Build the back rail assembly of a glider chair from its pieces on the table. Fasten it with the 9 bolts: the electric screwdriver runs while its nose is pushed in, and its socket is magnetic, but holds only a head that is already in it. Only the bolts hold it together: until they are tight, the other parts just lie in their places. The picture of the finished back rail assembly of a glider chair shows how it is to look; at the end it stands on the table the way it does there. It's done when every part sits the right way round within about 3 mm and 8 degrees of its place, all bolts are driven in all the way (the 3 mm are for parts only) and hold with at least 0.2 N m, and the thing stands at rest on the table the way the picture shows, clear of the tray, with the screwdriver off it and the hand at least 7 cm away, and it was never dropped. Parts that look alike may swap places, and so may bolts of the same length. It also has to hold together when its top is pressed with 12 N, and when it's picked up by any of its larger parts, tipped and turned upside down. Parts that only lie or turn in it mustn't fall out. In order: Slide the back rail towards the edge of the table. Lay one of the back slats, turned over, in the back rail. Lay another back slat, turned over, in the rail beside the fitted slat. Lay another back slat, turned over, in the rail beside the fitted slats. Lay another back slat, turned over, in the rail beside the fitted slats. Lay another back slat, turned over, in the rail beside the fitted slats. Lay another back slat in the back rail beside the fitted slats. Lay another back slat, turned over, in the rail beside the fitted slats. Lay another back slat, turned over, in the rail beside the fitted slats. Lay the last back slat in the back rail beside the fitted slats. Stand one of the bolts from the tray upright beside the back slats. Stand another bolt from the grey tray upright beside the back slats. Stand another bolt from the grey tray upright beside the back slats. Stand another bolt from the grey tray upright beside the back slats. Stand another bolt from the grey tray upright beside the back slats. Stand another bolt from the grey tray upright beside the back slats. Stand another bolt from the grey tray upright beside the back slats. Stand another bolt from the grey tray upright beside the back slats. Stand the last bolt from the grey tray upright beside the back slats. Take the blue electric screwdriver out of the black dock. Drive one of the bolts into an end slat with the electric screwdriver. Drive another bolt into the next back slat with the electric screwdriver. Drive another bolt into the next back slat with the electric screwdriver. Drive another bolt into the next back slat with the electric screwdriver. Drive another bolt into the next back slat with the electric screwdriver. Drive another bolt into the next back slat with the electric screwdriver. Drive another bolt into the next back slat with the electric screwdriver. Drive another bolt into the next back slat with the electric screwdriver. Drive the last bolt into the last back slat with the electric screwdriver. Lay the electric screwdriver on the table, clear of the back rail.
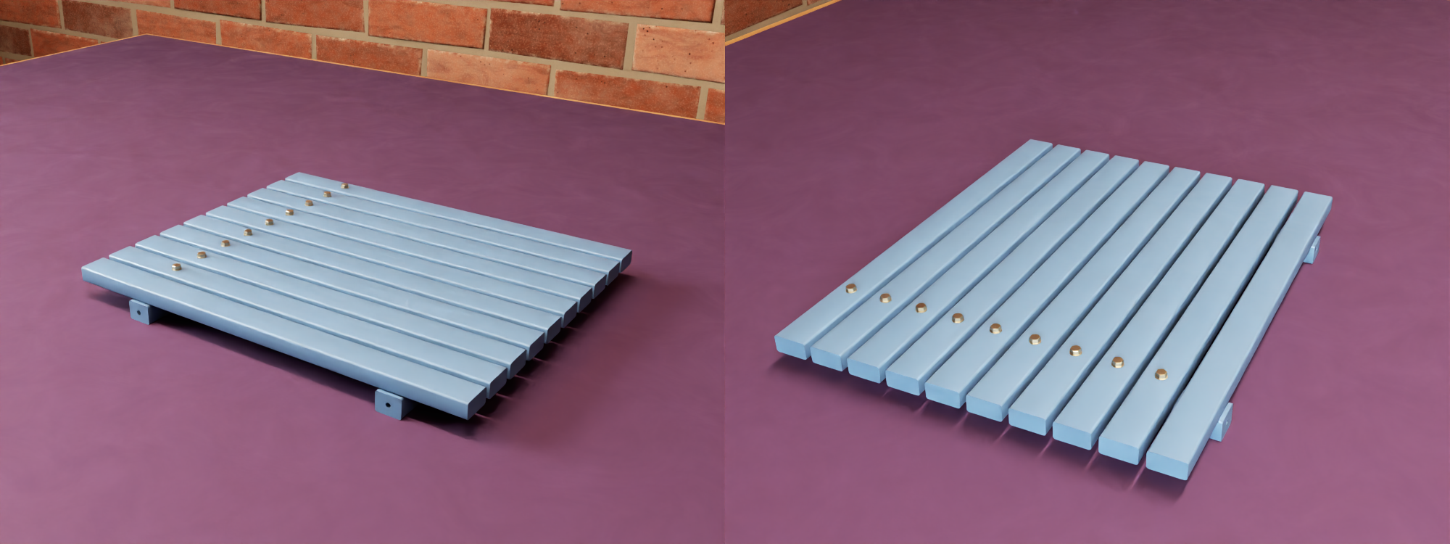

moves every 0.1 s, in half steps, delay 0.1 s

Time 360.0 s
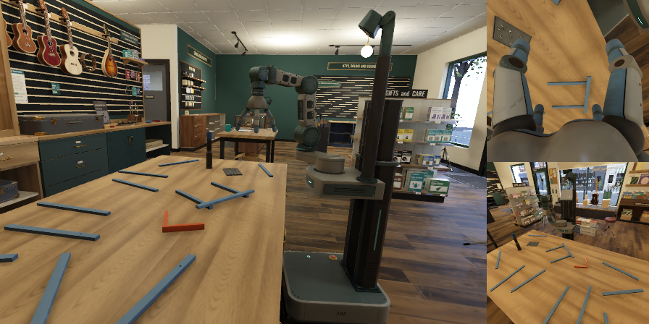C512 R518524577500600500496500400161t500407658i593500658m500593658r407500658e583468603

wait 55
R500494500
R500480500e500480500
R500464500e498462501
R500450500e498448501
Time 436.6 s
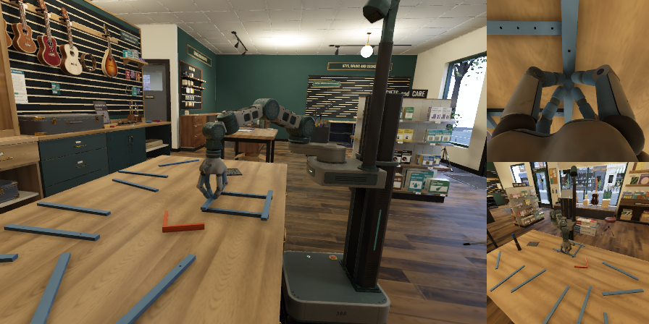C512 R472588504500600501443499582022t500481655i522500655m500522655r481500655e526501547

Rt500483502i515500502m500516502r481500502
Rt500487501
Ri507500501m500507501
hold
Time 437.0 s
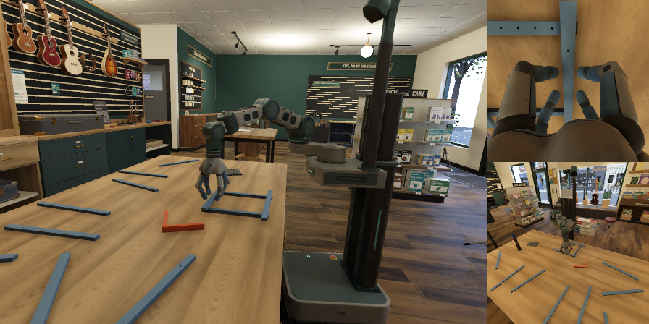C512 R472588504500600501443499582055t500463657i537500657m500537657r463500657e526501547

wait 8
R502498500
R502492500
R500484498500494500500
R498478498500486500500
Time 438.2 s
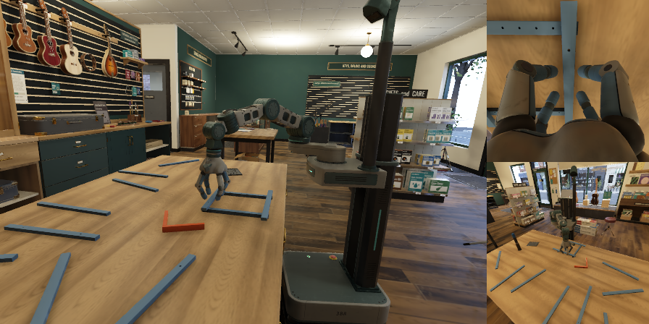C512 R472587504500600501441499581056t500463657i537500657m500538657r462500657e526500547

R499480496500472500500
R499484496500458498500
R497490492500446498500
R497494492500438500500
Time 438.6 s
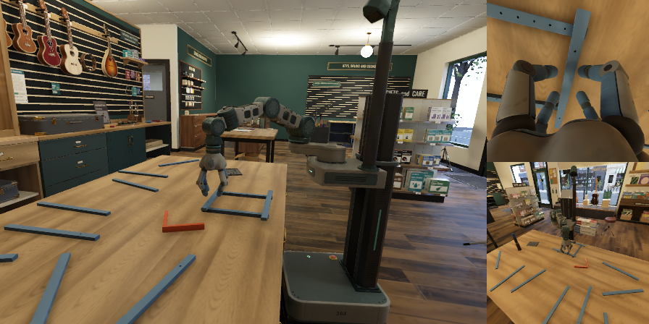C512 R472583503500600501421500561056t500463657i537500657m500538657r462500657e526499546

R499498492500436500500
R499498492500436500500
R497498490500436500500e499512494
R497498492500434500500
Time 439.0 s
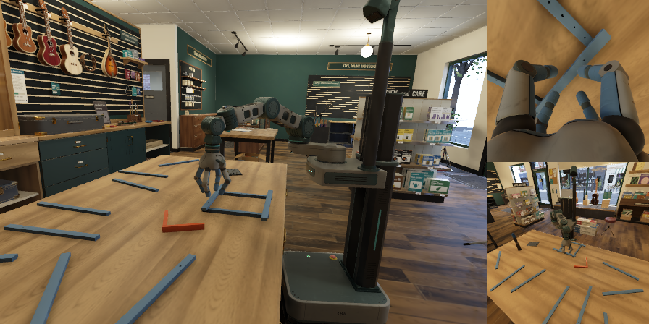C512 R472583501500600501401500517056t500463657i537500657m500538657r462500657e526500545

R497498492500434500500
R497498490500436500500
R499498490500436500500
R499498492500434500500
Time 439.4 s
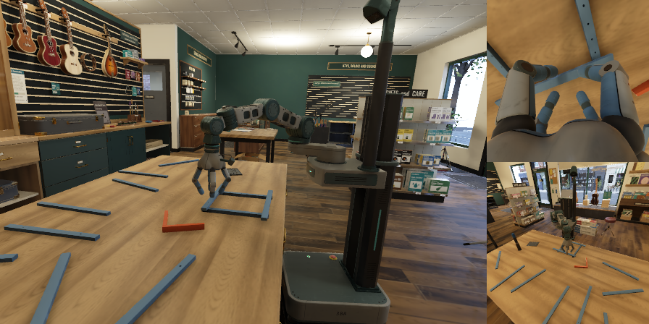C512 R471582499500600501405500469056t500463657i537500657m500538657r462500657e526501543

R499498492500434500500e499510496
R499498492500436500500
R499498494500436500500
R497498492500436500500
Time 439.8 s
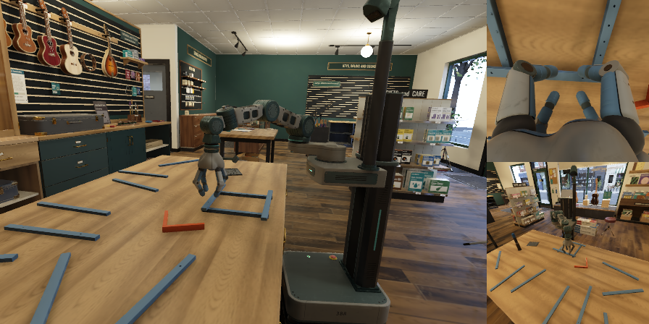C512 R471582498499600500431500428056t500463657i537500657m500538657r462500657e525502542

R497498490500434500500
R497498490500434500500
R497498492500436500500e497512492
R499498492500436500500
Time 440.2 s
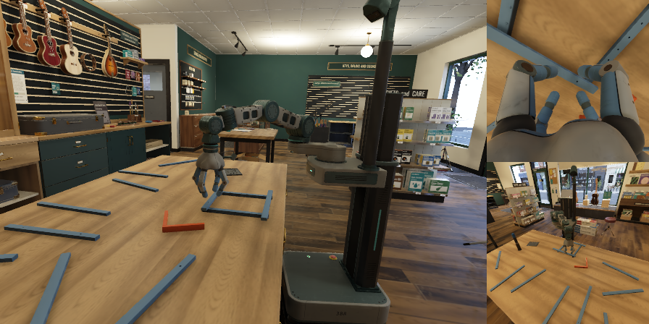C512 R470581495500600500473500404056t500463657i537500657m500538657r462500657e525503541

R499498492500436500500
R497496490500436500500
R499500490500434500500
R499500490500434500500
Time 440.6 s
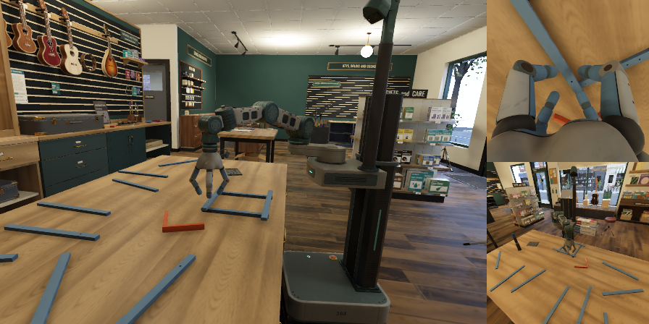C512 R470581493500600500521500402056t500463657i537500657m500538657r462500657e525504539

R499498492500436500500e499512494
R497498490500436500500
R497500490500434500500
R499498492500434500500
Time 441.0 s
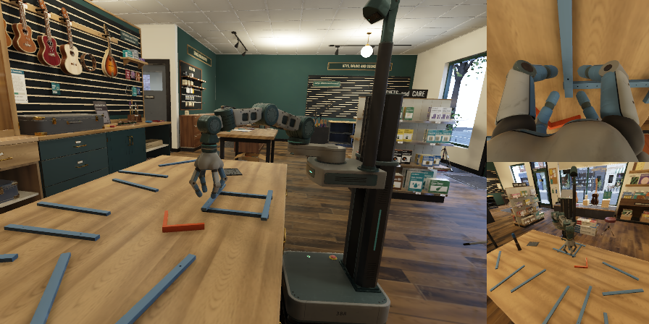C512 R469581491500600500564500423056t500463657i537500657m500538657r462500657e524506537

R499498492500436500500
R497496492500436502500
R497498492500440502500
R499498494500446500500
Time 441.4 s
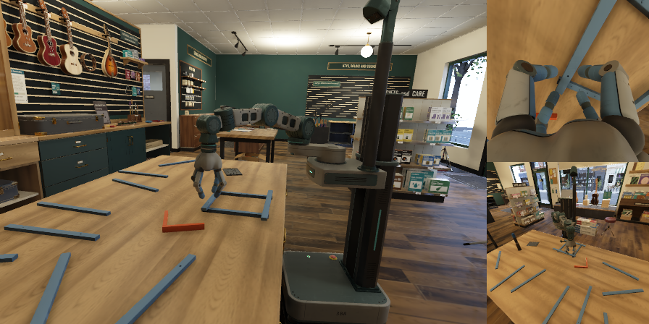C512 R469580489500600500592500461056t500463657i537500657m500538657r462500657e524507536

R499500496500460500500e498510498
R499500496500474500500
R500500500500488500500
R500500500
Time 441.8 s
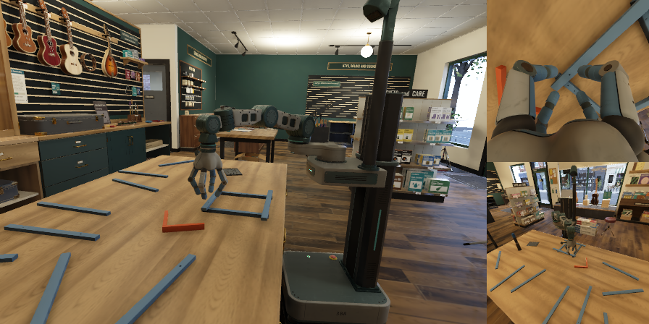C512 R469580488500600500598500482056t500463657i537500657m500538657r462500657e524508535

hold
R500498500
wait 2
Rt500500501r500500501
Rt500492503i513500503m500508503r487500504
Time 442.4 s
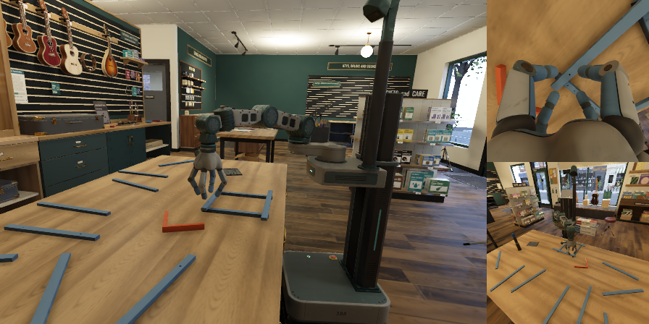C512 R469580488500600500598500482057t500462658i538500657m500538657r462500658e524508535

Rt500476505i538500504m500526505r458500503
Rt500456502i569500491m500539503r438500495
Rt500457498i564500485m500546498r437500484
Ri549500478m500534495r457500482
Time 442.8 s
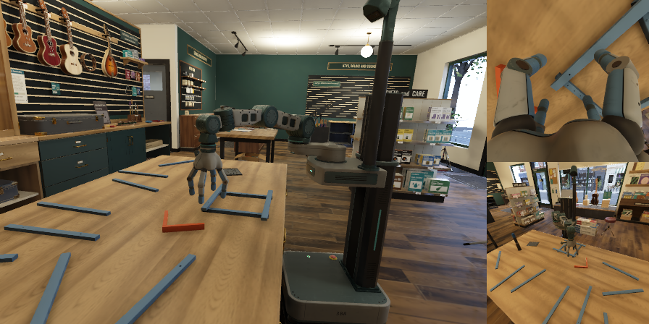C512 R469580488500600500598500482135t500420661i598500655m500575662r405500657e524508535

Rt500486496i522500487r479500488
Rt500494498i513500490r486500490
Rr490500492
hold
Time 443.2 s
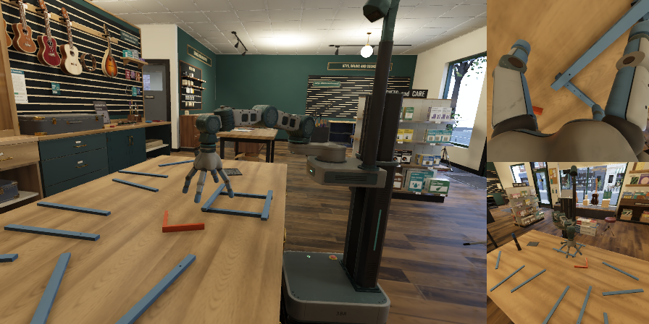C512 R469580488500600500598500482161t500407657i622500640m500593657r379500641e524508535

Rt500501500m500499500
Rt500512500m500488500
R500502500t500512500m500488500
Rt500511500m500489500
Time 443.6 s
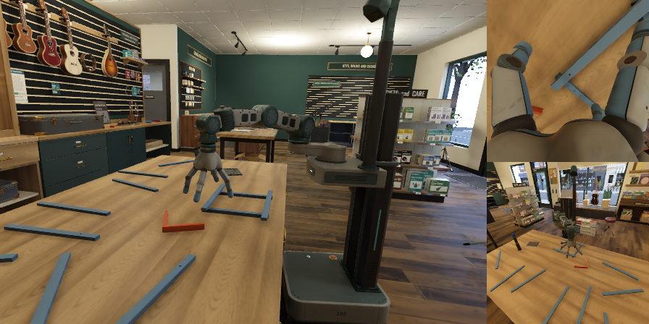C512 R469580488500600500598500482149t500417658i624500639m500584658r376500638e524508535

Rt500511500m500489500
Rt500511500m500489500
Rt500511500m500489500
Rt500511500m500489500
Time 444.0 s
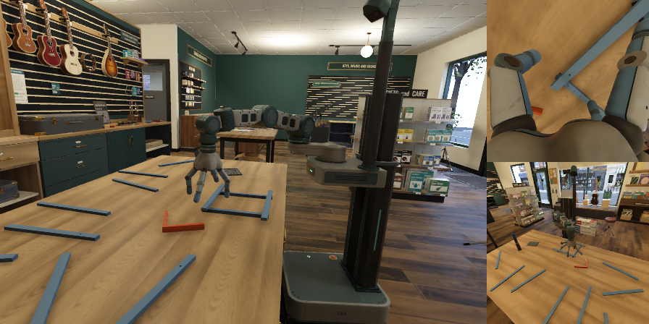C512 R469580488500600500598500482123t500430658i624500639m500572658r376500638e524508535

Rt500511500m500489500
Rt500511500m500489500
Rt500511500m500489500
Rt500512500m500489500
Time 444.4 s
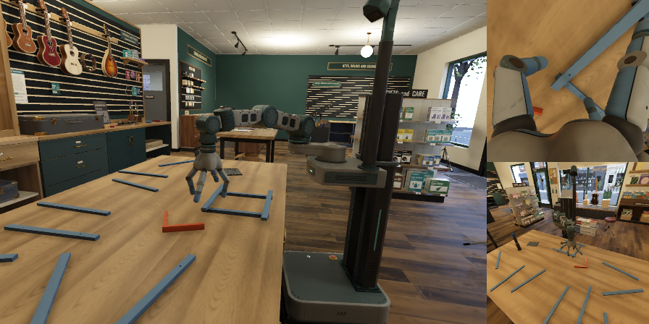C512 R469580488500600500598500482093t500446658i624500639m500557658r376500638e524508535

Rt500512500m500488500
Rt500512500m500488500
Rt500513500m500488500
Rt500512500m500487500
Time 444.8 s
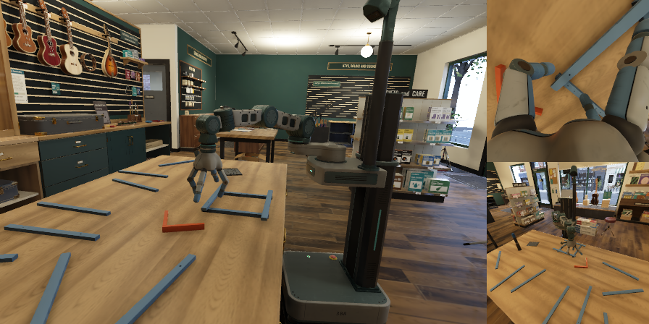C512 R469580488500600500598500482062t500462658i624500639m500543658r376500638e524508535

Rt500506500m500488500
Rt500504499m500494499
Rt500503499m500497499
Rt500505498i499500501m500493497r501500501
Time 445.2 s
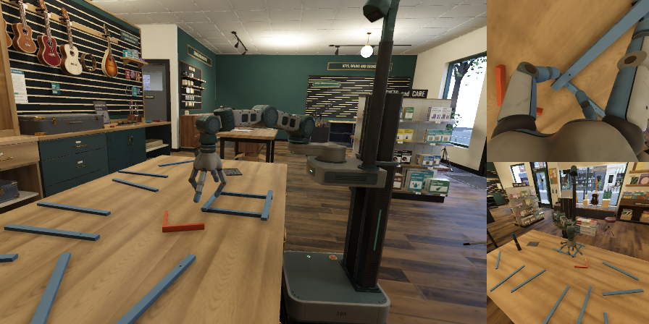C512 R469580488500600500598500482047t500468657i624500639m500534657r376500638e524508535

R500502498t500507498i494500505m500490497r506500505
R500504498t500506498i493500506m500491497r507500506
R500508500t500503499i493500506r507500506
R500512502t500494502i505500496m500506503r495500496
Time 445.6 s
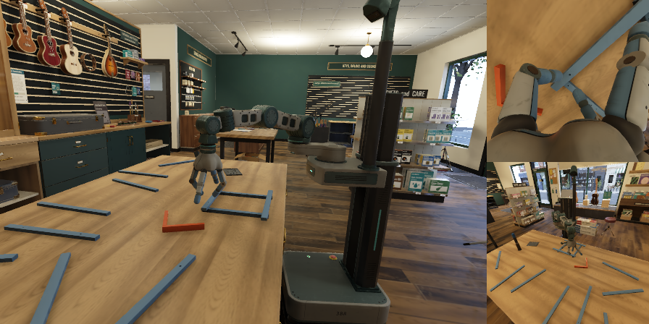C512 R469581488500600500598500482032t500474655i617500644m500525654r382500644e524508535

R502520502
R502526498
R502532498
R500530498500498500500m500501500
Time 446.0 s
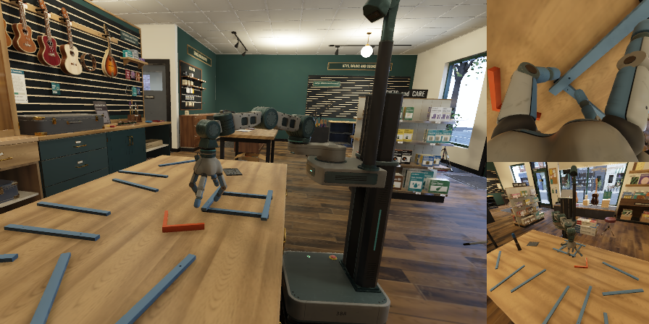C512 R469587488501600500598500482045t500468657i624500639m500532658r376500639e523511534

R498524500
R498516500
R500510500
R500506500
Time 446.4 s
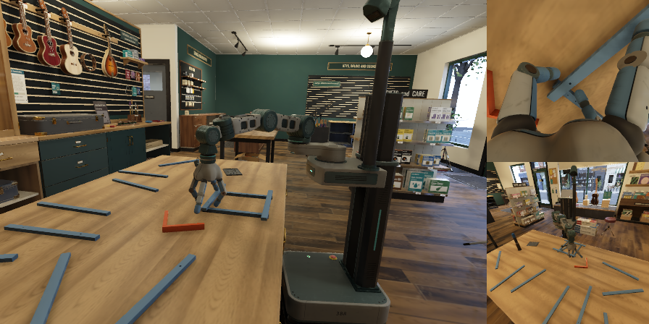C512 R469591488501600500598499483046t500468657i624500638m500532657r376500638e523513534

hold
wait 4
R500500502t500504500m500495500
hold
R499500504t500505500m500495500
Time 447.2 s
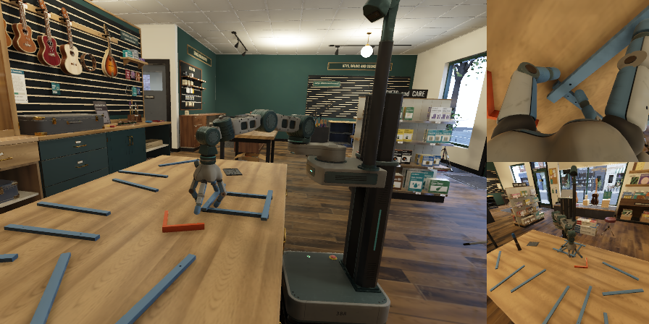C512 R469591488500600500598500483040t500471657i624500638m500529657r376500638e523513534

Rt500505500m500495500
Rt500505500m500495500
Rt500505500m500495500
Rt500505500m500495500
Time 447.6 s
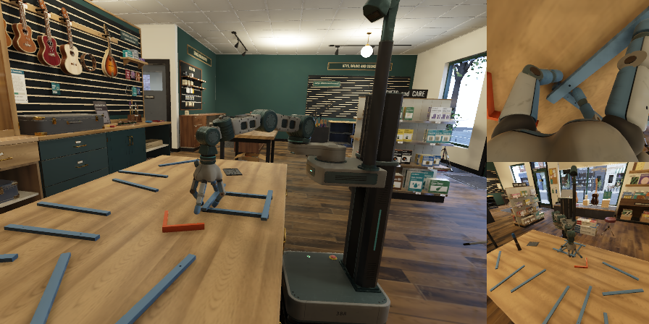C512 R469591488500600500598500483030t500476657i624500638m500524657r376500638e523513534

Rt500505500m500495500
Rt500505500m500495500
Rt500505500m500495500
Rt500501499m500498499
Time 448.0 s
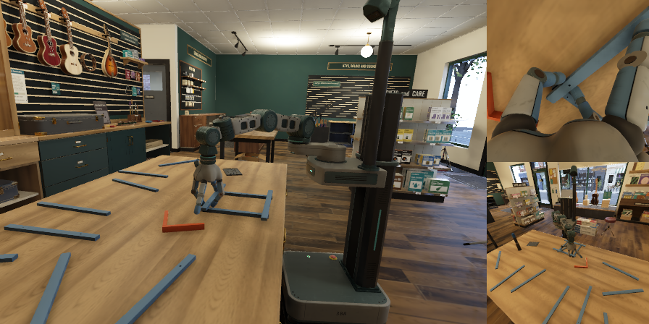C512 R469591488500600500598500483019t500482658i624500638m500519658r376500638e523513534

Rt500502498i498500501m500495497r502500502
Ri496500503r504500503
Rt500504499i494500505m500494498r505500504
Ri495500504r505500504
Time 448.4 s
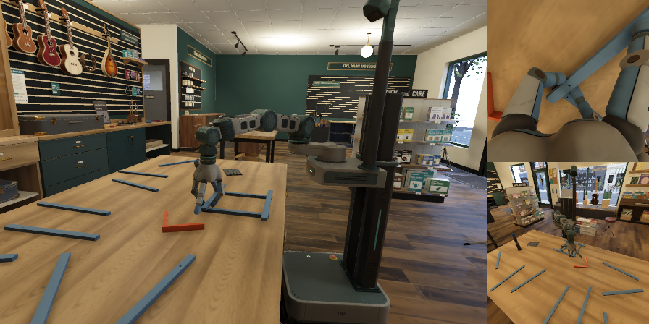C512 R469591488500600500598500483018t500482657i621500640m500518657r379500641e523513534

Ri495500504r507500505
Ri494500504
Ri495500504r505500504
Rr503500503
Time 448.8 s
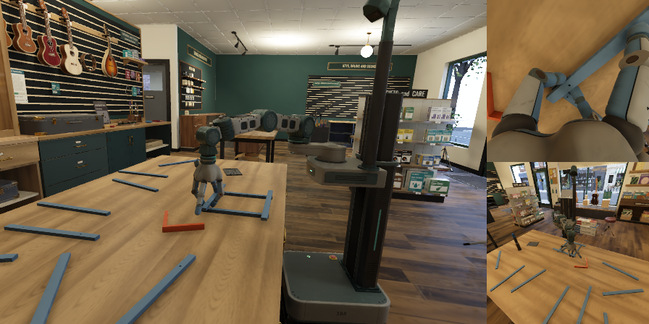C512 R469591488501600500598500483018t500482658i617500644m500519658r386500646e523513534

hold
R500498500i495500504
R500496500r498500498
R500490500r496500497
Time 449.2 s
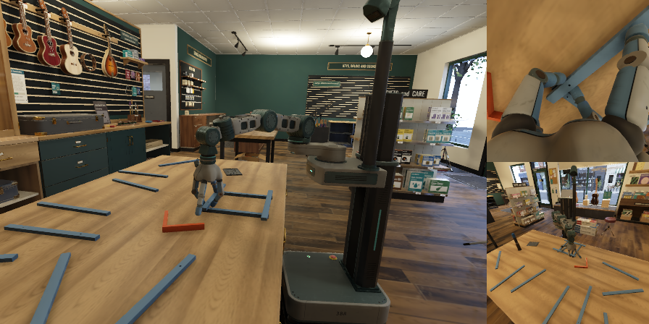C512 R469591488501600501598500483018t500482658i616500645m500519658r388500648e523512534

R500482500r497500498
R500472502r501500500
R503460506r499500499
R505448511r500500499e508476517
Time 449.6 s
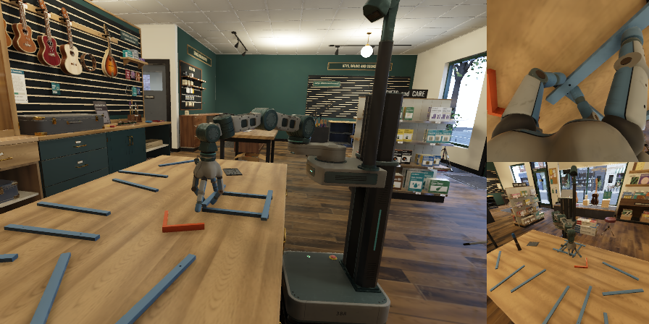C512 R469586489500600500598500483018t500482658i612500648m500519658r386500646e524509535

R506438517r503500502
R505434523
R507436525
R508436527
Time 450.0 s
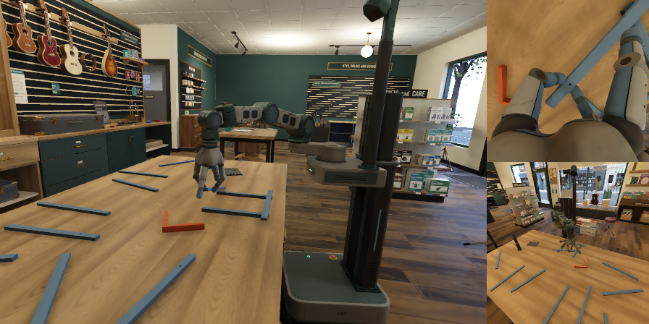C512 R470573493500600500598500483018t500482658i612500648m500519658r388500648e525502540

R510438530
R507440535e510472530
R506442541
R506444545
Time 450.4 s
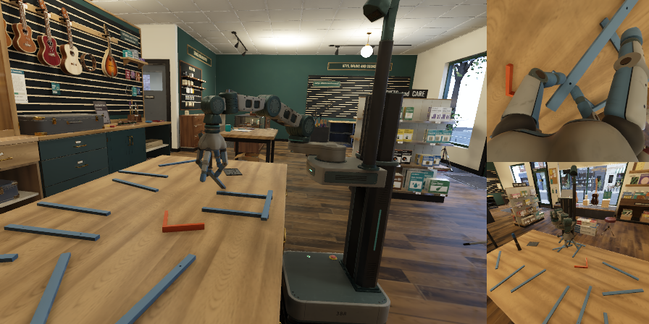C512 R472560499500600500598500483018t500482658i612500648m500519658r389500648e528495546

R505446547e513454534
R507450551
R508452556
R510454560e520456541
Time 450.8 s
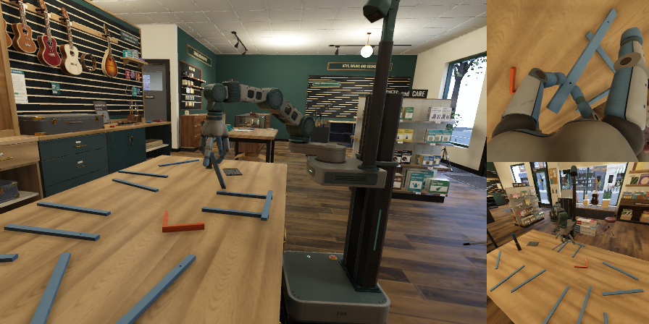C512 R473549510500600500598500483018t500482658i612500648m500519658r389500648e531486555

R510458558
R510464560
R511470562
R513472566
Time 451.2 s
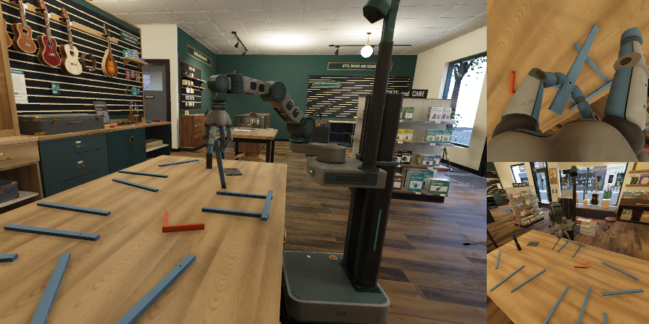C512 R476540524500600500598500483018t500482658i612500648m500519658r389500648e536478564

R513476564
R511482564
R511486564
R511490562
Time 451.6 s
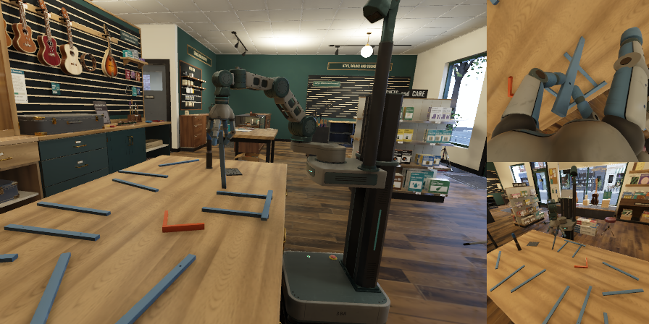C512 R478535538500600500598500483017t500482658i612500648m500519658r389500648e541473574

R512494558
R511496554
R509498552
R506496545
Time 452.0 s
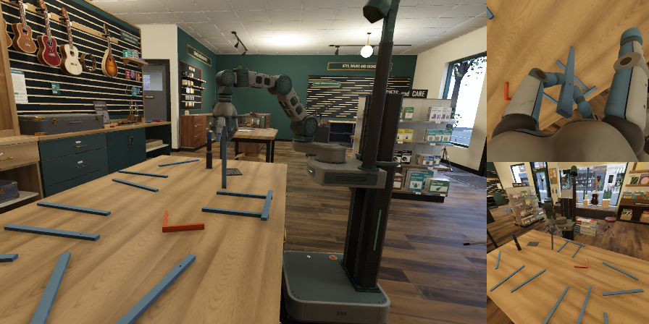C512 R481534550500600500598500483017t500482658i612500648m500518658r389500648e546470581

R505492539
R504486527
R504484513
R501488504500510500500
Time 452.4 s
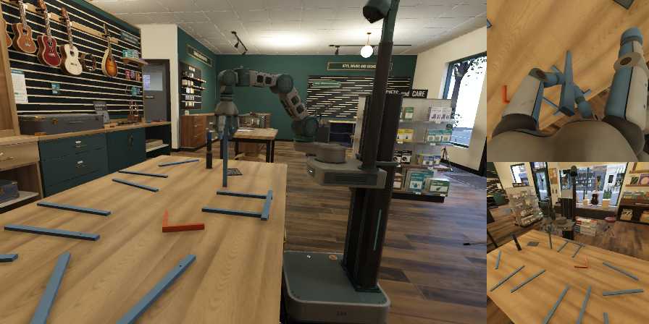C512 R482532556500600500598500483017t500482658i612500648m500518658r389500648e548469585

R498494500500526500500
R500498500500548500500
R500500500500568500500m500494497e500504502
R500500500500584500500
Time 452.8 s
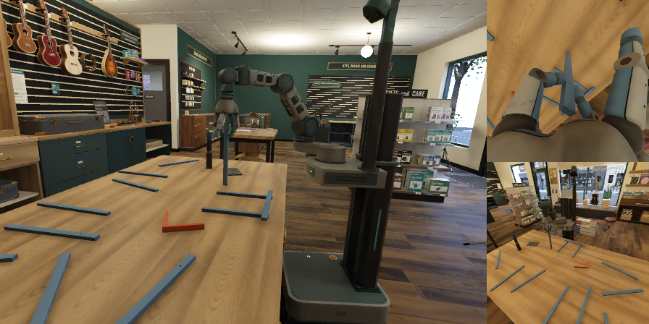C512 R482531556500600500591500458017t500482658i612500648m500518658r389500648e548469585

R500500500500594500500
R500500500500598500500
R500498498500600500500
R500498500500600500500
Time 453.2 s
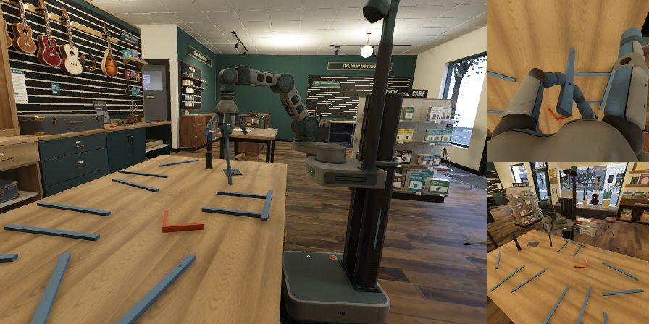C512 R482531556500600500542500409017t500482658i612500648m500518658r389500648e548468585

R500500500500600500500m500495498
R500500500500578500500
R500498500500538500500
hold
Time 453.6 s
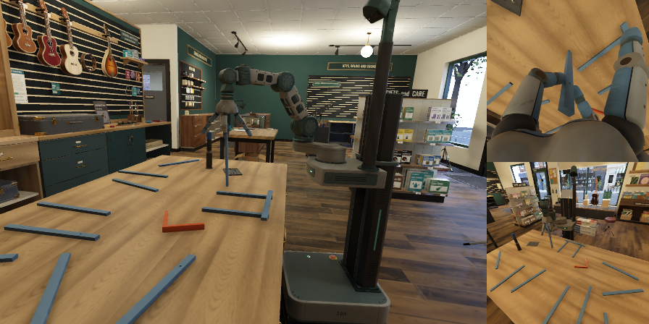C512 R481531556499600500480500402017t500482658i612500648m500518658r389500648e548467584

hold
R500500500500500500500
hold
hold
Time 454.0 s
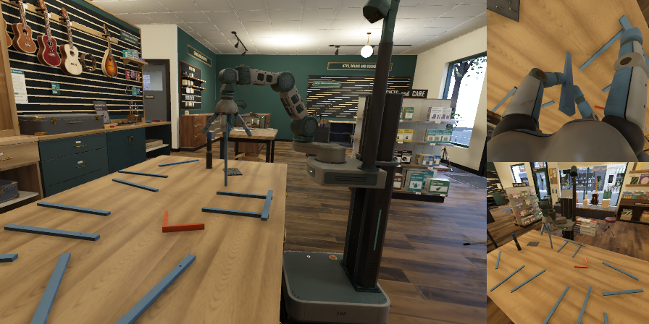C512 R481531556499600500479500402017t500482658i612500648m500518658r389500648e548467584

hold
R500500500500502500500
R500500500500534500500
R500498500500574500500
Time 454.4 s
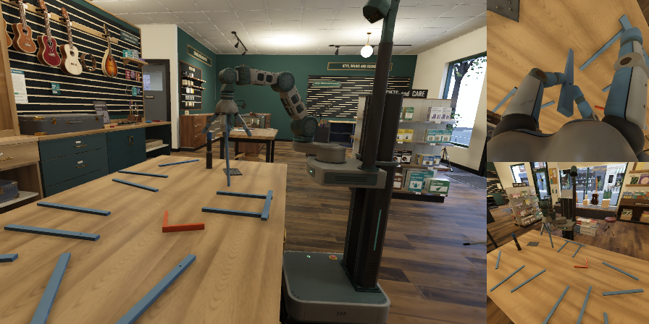C512 R481531556499600500476500403017t500482658i612500648m500518658r389500648e548467584

R500498500500596500500
R500498500500600500500
R500498502498598500500
R500500500498594500500e499502504
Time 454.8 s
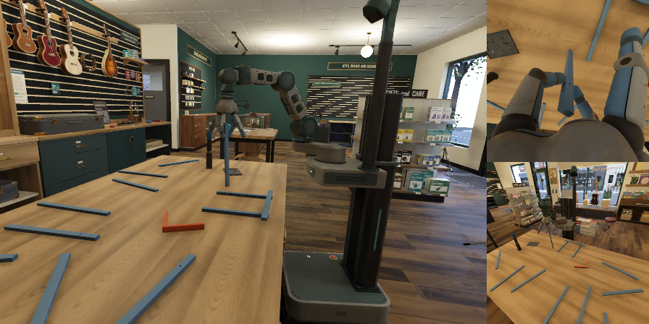C512 R481531556499600500419500441017t500482658i612500648m500518658r389500648e548466584

R500500502500588500500
R502500502500580500500
R502500500500564500500
R500500500500548500500
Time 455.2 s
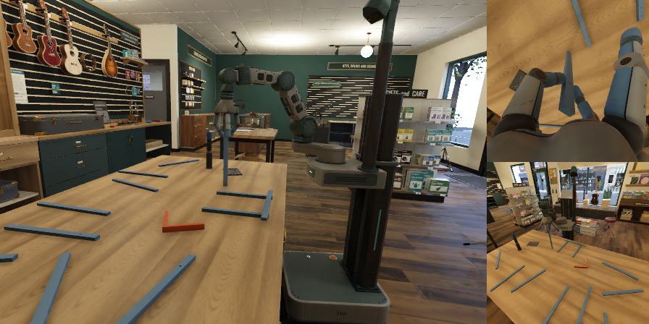C512 R482531557499600500400499499017t500482658i612500648m500518658r389500648e549465584

R500502502500530500500
R501506504
R500510500
R497514490
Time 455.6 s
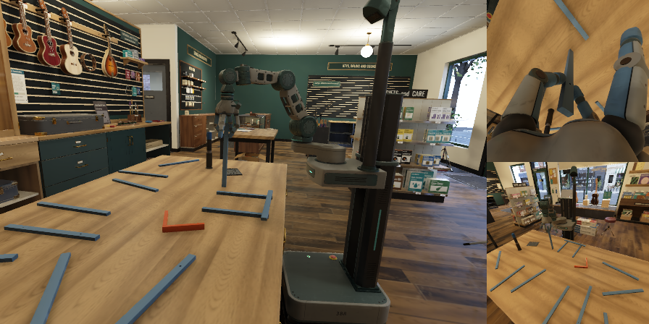C512 R482532557500600500402499518017t500482658i612500648m500518658r389500648e549465584

R496514471
R494506459
R491504446
R489506438
